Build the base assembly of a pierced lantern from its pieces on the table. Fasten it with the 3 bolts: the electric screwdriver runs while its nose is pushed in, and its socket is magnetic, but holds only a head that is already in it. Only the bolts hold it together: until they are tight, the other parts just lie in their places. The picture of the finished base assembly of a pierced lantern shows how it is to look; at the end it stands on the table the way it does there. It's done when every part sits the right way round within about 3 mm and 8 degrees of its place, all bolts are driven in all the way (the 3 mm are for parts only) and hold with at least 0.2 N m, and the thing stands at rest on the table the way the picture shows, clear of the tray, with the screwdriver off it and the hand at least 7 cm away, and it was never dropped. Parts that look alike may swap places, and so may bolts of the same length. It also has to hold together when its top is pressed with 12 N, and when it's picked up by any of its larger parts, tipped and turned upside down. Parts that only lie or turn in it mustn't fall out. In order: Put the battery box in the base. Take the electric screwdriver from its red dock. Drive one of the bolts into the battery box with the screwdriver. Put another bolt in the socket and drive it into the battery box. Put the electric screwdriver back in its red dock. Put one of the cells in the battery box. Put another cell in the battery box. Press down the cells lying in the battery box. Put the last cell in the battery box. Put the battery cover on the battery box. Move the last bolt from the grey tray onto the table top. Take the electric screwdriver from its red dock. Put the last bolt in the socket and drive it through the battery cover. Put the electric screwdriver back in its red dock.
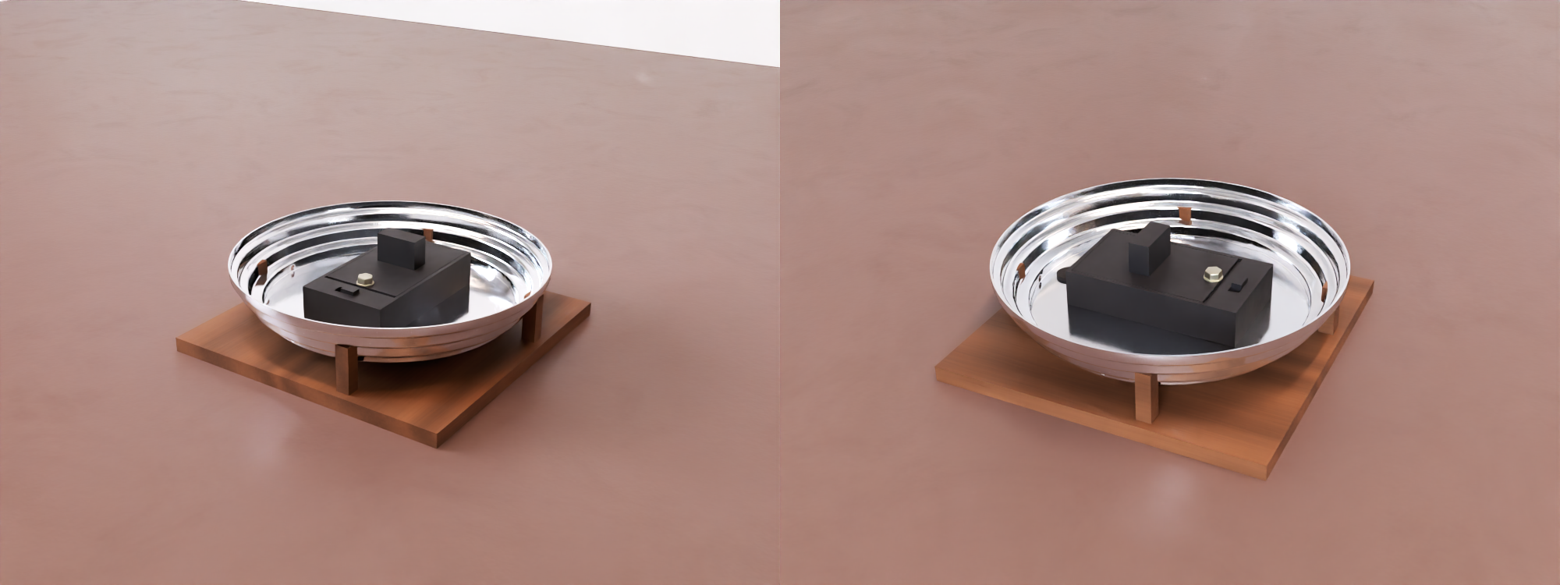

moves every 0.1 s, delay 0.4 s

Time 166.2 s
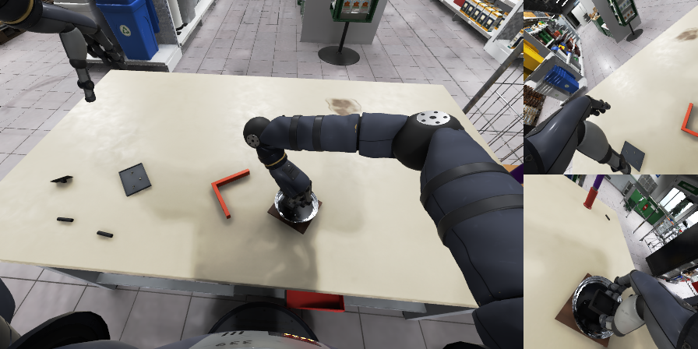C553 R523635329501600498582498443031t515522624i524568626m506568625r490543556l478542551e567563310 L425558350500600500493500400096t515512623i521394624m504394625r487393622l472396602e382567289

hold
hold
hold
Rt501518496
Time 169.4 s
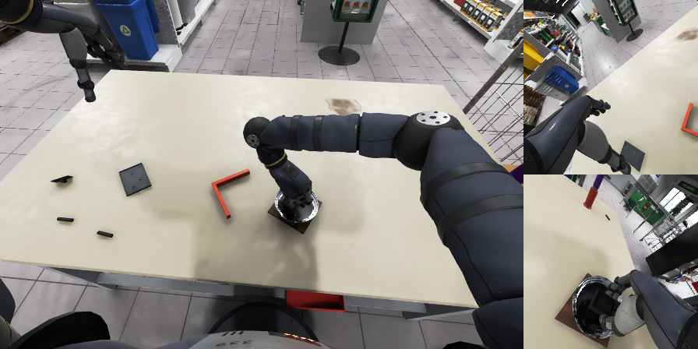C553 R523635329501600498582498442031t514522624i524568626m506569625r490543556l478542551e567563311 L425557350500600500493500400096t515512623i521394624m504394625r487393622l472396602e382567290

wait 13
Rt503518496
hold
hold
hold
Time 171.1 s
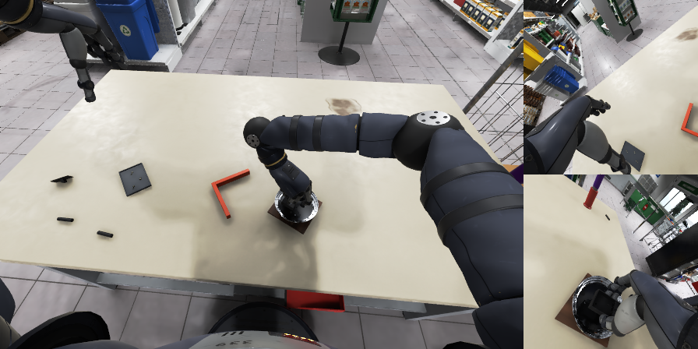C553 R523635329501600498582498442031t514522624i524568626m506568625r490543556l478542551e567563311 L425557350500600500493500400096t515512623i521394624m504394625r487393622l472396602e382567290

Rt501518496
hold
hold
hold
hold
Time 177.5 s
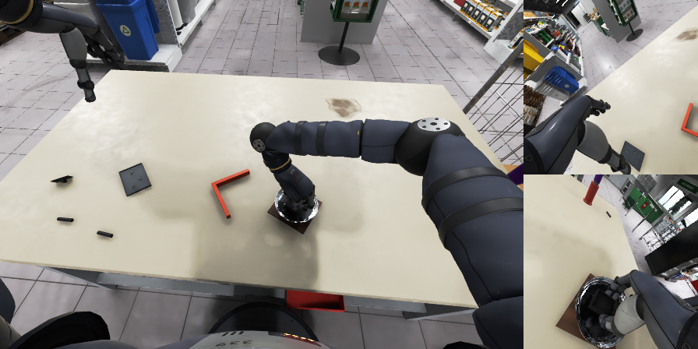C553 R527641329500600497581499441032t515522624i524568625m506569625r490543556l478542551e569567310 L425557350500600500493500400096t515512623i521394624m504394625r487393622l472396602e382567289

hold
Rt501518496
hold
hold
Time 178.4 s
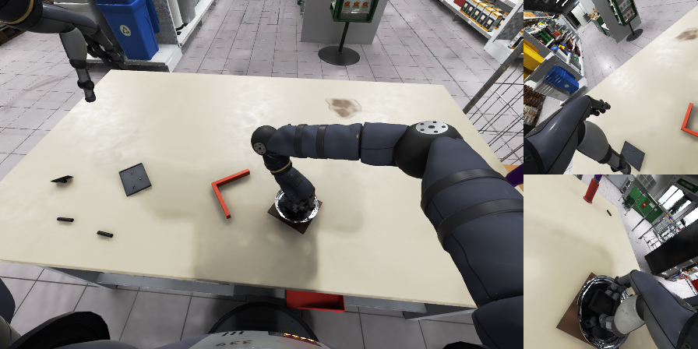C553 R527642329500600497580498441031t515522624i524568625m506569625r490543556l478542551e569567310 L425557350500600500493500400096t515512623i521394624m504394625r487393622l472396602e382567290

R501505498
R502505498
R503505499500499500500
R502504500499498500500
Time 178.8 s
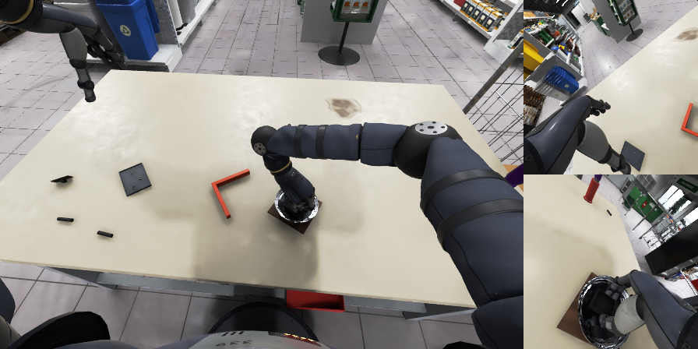C553 R527643329500600497580498441031t515522624i524568625m506568625r490543556l478542551e569568310 L425557350500600500493500400096t515512623i521394624m504394625r487393622l472396602e382567290

R501503502499500500500m500493498
R500503502500504500500
R499503501500503500500
R498503500500497500500
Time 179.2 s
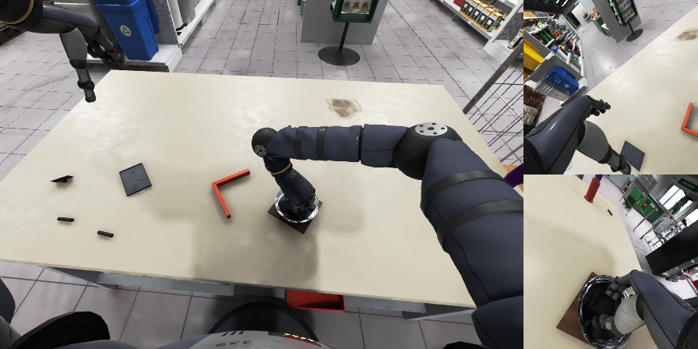C553 R527643329500600497581499442031t515522624i524568625m506568624r490543556l478542551e569568310 L425558350500600500493500400096t515512623i521394624m504394625r487393622l472396602e382567290

R498503499t503518496
R499502498500500500500
R500502497500503500500
hold
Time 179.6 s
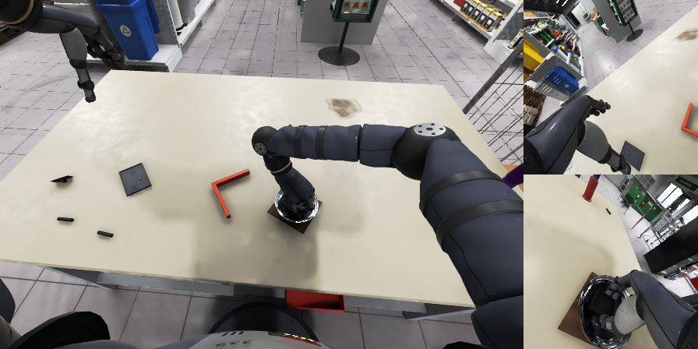C553 R527643329500600497581498441031t515522624i524568625m506569625r490543556l478542551e568568310 L425557350500600500493500400096t515512623i521394624m504394625r487393622l472396602e381567290

R502502498499500501500
R502502499499496501500
R502502501500498500500
R501501502500504500500
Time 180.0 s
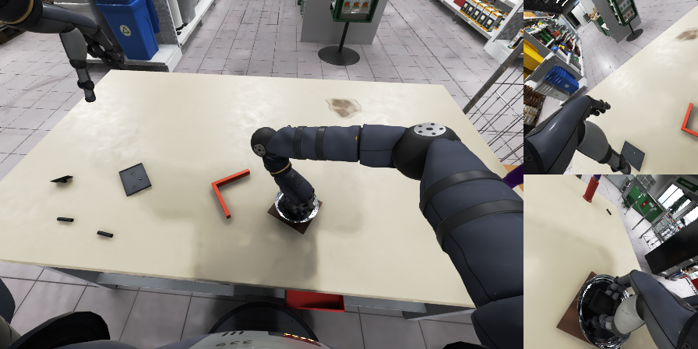C553 R527643329500600497580499440031t515522624i524568625m506568625r490543556l478542551e569568309 L425557350500600500493500400096t515512623i521394624m504394625r487393622l472396602e382567290

R501502502500504500500
R500502502500499500500
R499502502500497500500t504518496m499492497
hold
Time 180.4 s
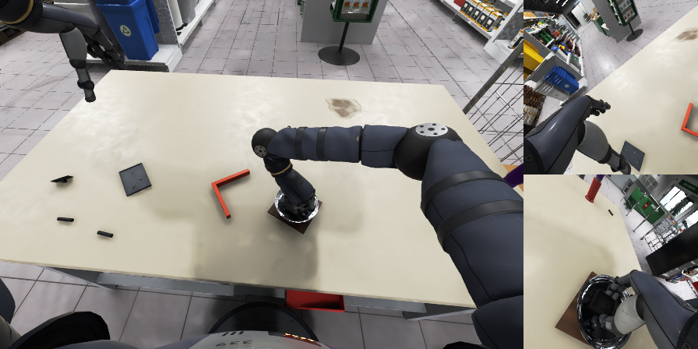C553 R527643329499600497581499441031t515522624i524568625m506569625r490543556l478542551e569568310 L425557350500600500493500400096t515512623i521394624m504394625r487393622l472396602e382567290

R499502501500501499500i499490497
R499502500500503499500
R500502500500501500500t503517496
R500501500500497500500
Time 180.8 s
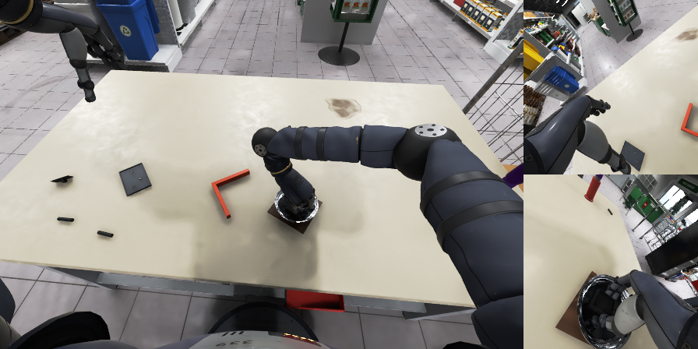C553 R527643329499600497581499441031t515523624i524569626m506569625r490543556l478542551e569569310 L425557350500600500493500400096t515512623i521394624m504394625r487393622l472396602e382567290

R500501500500497500500
R500502501500500500500
R500502501500502500500
hold
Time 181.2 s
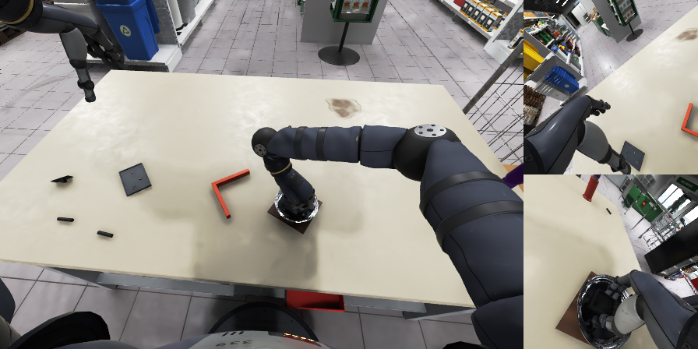C553 R527643329499600497581499441031t515523624i525569625m506569625r490543556l478542551e569569309 L425557350500600500493500400096t515512623i521394624m504394625r487393622l472396602e382567290

hold
hold
hold
Re506539488
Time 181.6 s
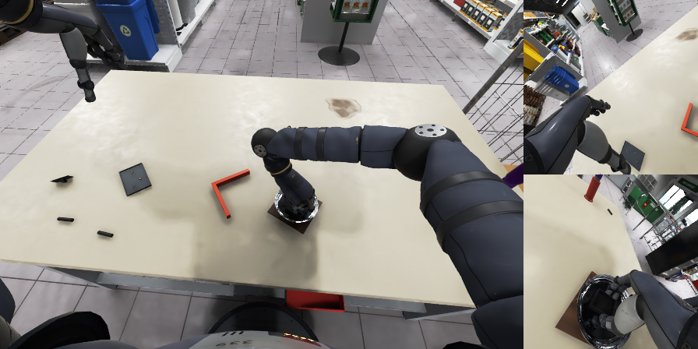C553 R527643329499600497581499441031t515523624i525569625m506569625r490543556l478542551e569569310 L425557350500600500493500400096t515512623i521394624m504394625r487393622l472396602e382567290

hold
Rt501512498i499493499m500494499
Rt500504500i500498500m500499500
Rt500499500i500501500m500501500
Rt500498500i500502500m500502500
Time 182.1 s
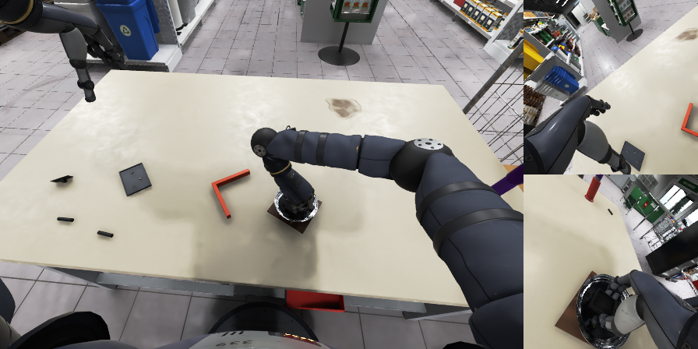C553 R527643329499600497580499441031t515522624i525568625m506569625r490543556l478542551e571578306 L425557350500600500493500400096t515512623i521394624m504394625r487393622l472396602e382567290

Rt500497500i500504500m500504500
Rt500495500i500505500m500505500
Rt500492500i500509500m500507500r500500503l500500503
Rt500492500i499509500r500498506l501498505
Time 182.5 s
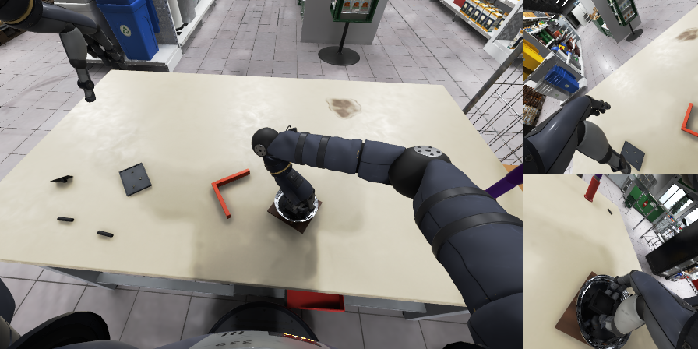C553 R527643329499600497580499441034t515521624i525570625m506570625r490543556l478542551e571578307 L425557350500600500493500400096t515512623i521394624m504394625r487393622l472396602e382567290

Rt501493500i499507500r500499505l501497506
Rt501494500i499504500r500499505l501498505
R500500500r500499504l500499504
R500497500r500498504
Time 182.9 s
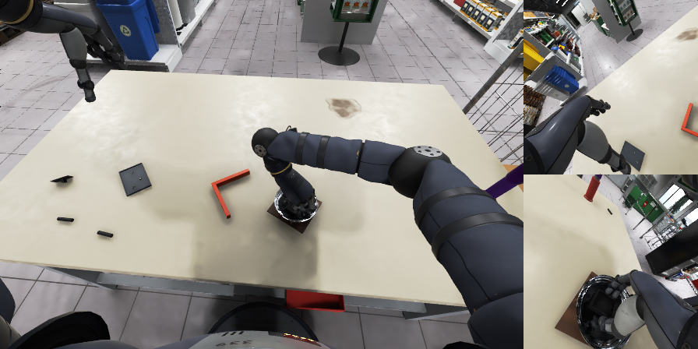C553 R527643329499600497580499441046t515517624i524578625m506577625r490543559l478541553e571578307 L425557350500600500493500400096t515512623i521394624m504394625r487393622l472396602e382567290

R500491500t500500501i500498500e500491503
R498481501t500508500m500497500r500500501e500481506
R496472501500499500500t500515499i500494500m500494499r500501498l500500498e499474507
R494466500500499499500t501519497i500492499m500492498r500500497l501500497e497469508
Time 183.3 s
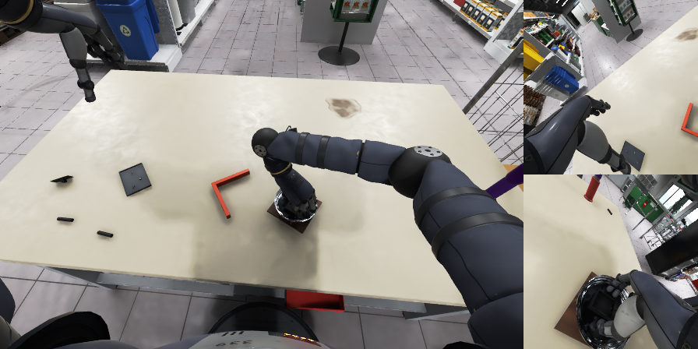C553 R527643329499600497580499441054t515511624i523582625m506578625r490541565l479539559e571578306 L425557350500600500493500400096t515512623i521394624m504394625r487393622l472396602e382567290

R493466500501499499500t500497500i500499500m501503500r500500501l500500501e495468507
R494473501l500500502
R496482501500499500500l500500502e496483503
R499492501
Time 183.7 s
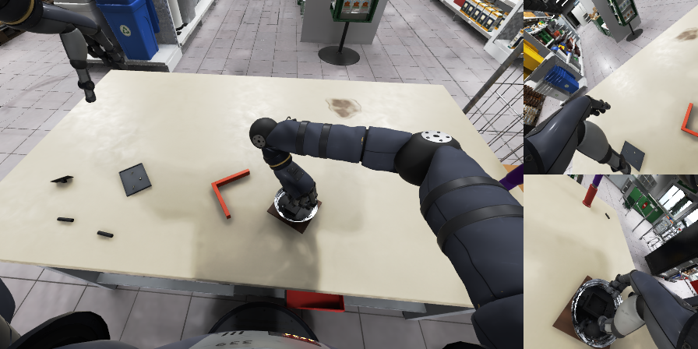C553 R525632329500600498581499441035t516524623i523576625m506573624r490541564l479539558e570568309 L425557350500600500493500400096t515512623i521394624m504394625r487393622l472396602e382567290

hold
hold
hold
hold
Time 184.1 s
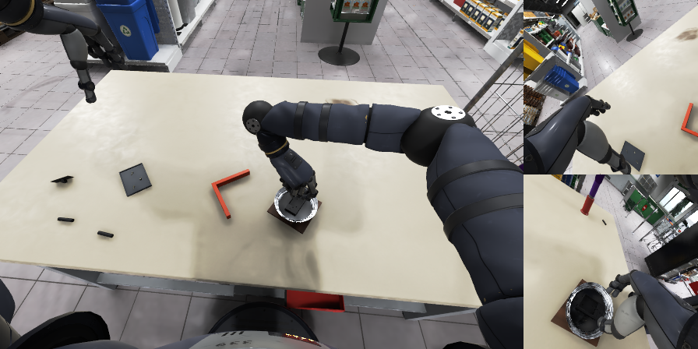C553 R523624329500600498582499442047t515516624i523578625m507578625r490540566l479539560e569561311 L425558350500600500493500400096t515512623i521394624m504394625r487393622l472396602e381567289

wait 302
Rt500499500i500502500
Rt500492501i500510501m499505501r500498506l500499502
Rt500486501i499516501m499515501r499502528l501498517
Rt500478499i498522499m498518501r498531551l498513541
Rt500483499m498518500r498560548l493547545
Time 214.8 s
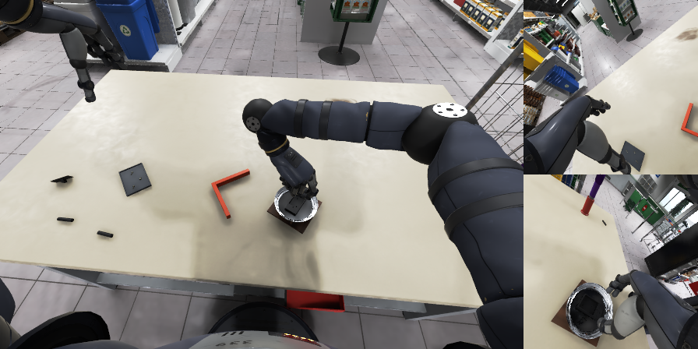C553 R524624329500600498582499442048t515515624i524578625m507578625r490540566l479539560e569560311 L425558350500600500493500400096t515512623i521394624m504394625r487393622l472396602e382567290

Rt500487499m498515499r499558527l492566524
Rt500493499i499503500m499510499l493551503
Rt500496499i499503499r500516498l499523494
Rr500509498l500507497
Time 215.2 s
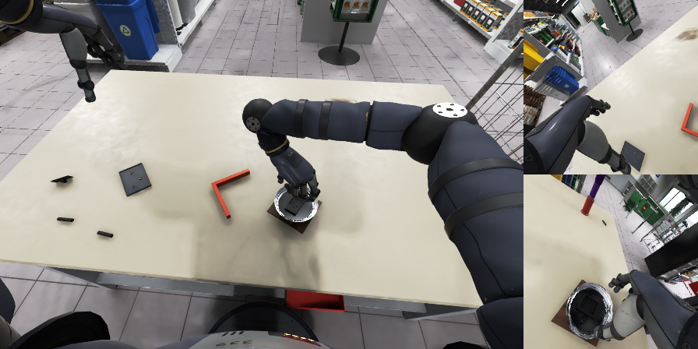C553 R524624329500600498582499442089t515495624i522601625m505597626r489566618l477551601e569560311 L425558350500600500493500400096t515512623i521394624m504394625r487393622l472396602e382567290

Rl501503498
Ri500501500
hold
hold
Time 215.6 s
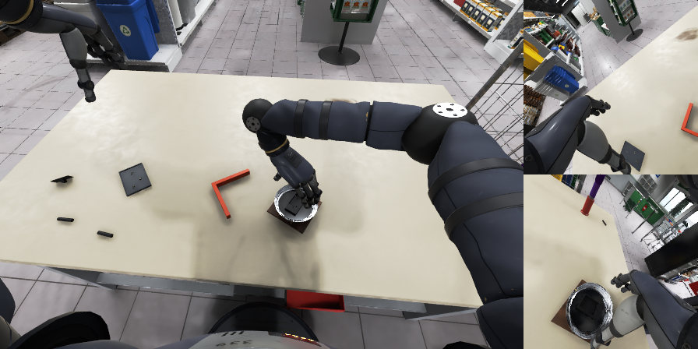C553 R524624329500600498582499442096t515488623i521604624m504606626r488603622l471601604e569560311 L425558350500600500493500400096t515512623i521394624m504394625r487393622l472396602e382567290

hold
hold
hold
hold
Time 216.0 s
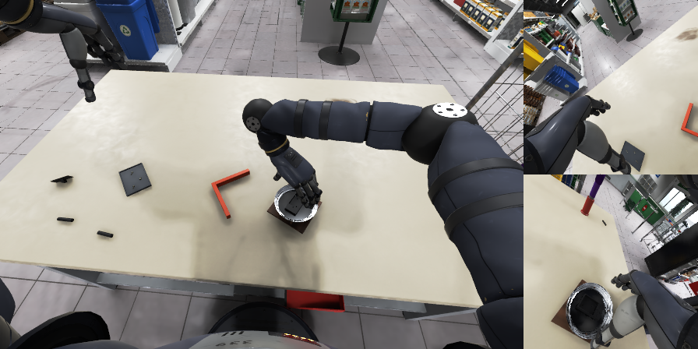C553 R524624329500600498582499442096t515488623i521606624m504606625r488607621l472601604e569560311 L425558350500600500493500400096t515512623i521394624m504394625r487393622l472396602e382567290

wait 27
R500499499t500503501i500498501m500497500r500497500l500501499
R503495499500502501500t500505502m500499500
R508490498500506502500t500510503i500495502m500497501r500494500l500499500e512487499
R515482498501511505500t500517503i500490502m500494500e522475497
R520474498501516507500t500513502i500492502r500496500l499500500e531467493 Le500500500
R526469497500522509500t500511502i500495501m500495500e539464488
R529467496499527510500t500508501i500498500m500496500
R531465498498529510500t500507500e549483478
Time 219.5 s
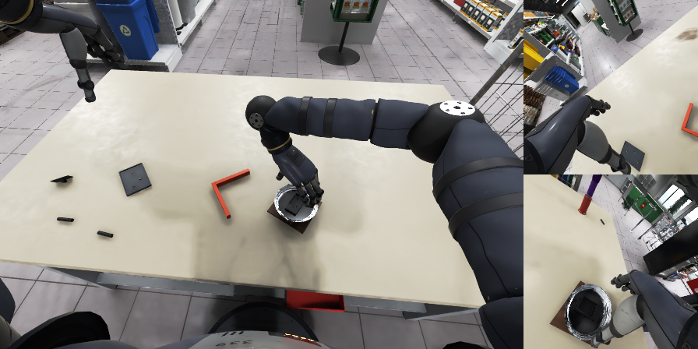C553 R526621329498600499578501438093t515495625i521602625m504604626r488602621l473598606e575555310 L425558350500600500492500400096t515512623i521394624m504394625r487393622l472396602e381567289

R532468497497530510500t500505500i500501499
R533469497495531509500i500503499m500499500
R534470498494530507500t500502500i500503499m500498500e539495472
R533470499492530506500i500503499
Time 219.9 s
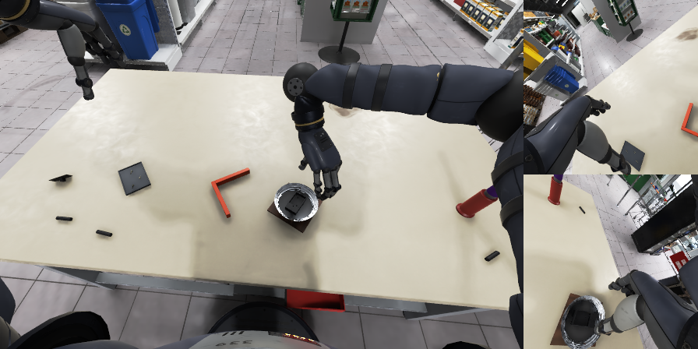C553 R536606328485599503551510414069t515509627i520589628m504597626r488599621l473596606e594542302 L425556350500600500493500400096t515512623i521394624m504394625r487393622l472396602e382566290

R532471497491530506500i500503498m500499500
R533473496490529506500t500500499e528497471
R533475496489529505500t500498499i501503498
R534476496488529505500t500481498i501511498m500504500
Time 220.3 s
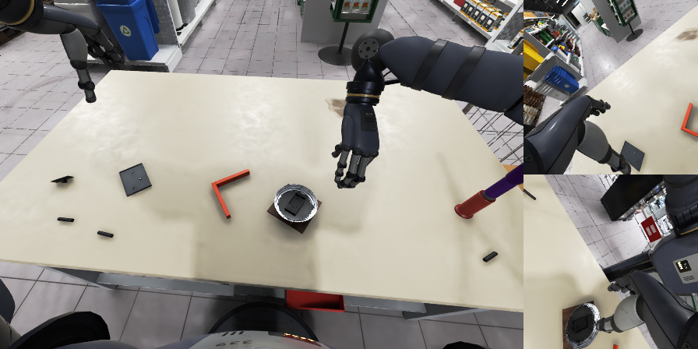C553 R550594327474596506506507400062t515513627i520586629m504595626r488599621l473596606e611541290 L425558350500600500493500400096t515512623i521394624m504394625r487393622l472396602e381567289

R534477496487528505500t499481498
R535477497485528505500
R535478498484528504500i500502499
R536479497484527504500
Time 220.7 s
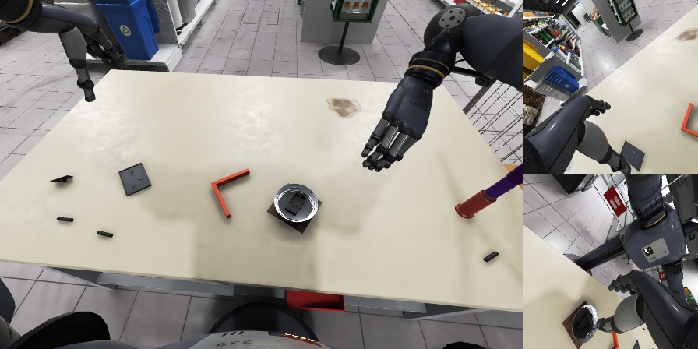C553 R564581325468595504462491408064t515513626i521589627m504595626r488599621l473597606e622540278 L425557350500600500493500400096t515512623i521394624m504394625r487393622l472396602e382567290

R536480496484526505500
R537482496483526506500
R538484496482526506500
R539486497481525506500e508501480
